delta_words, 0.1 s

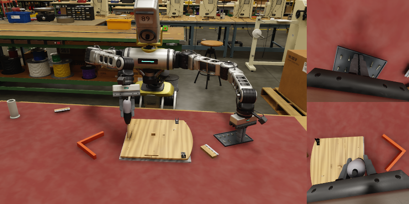R -106 480 917, 5 91 -42, -99 0 -13, 33. L 389 613 936, 0 100 0, -91 0 -41, 2. Base. Camera 628, 0 42 91, 100 0 0

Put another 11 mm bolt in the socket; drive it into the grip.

R down 10 near 1 tipaway 0 close 10 L down 1 near 1 tipaway 0 open 3 B500500500
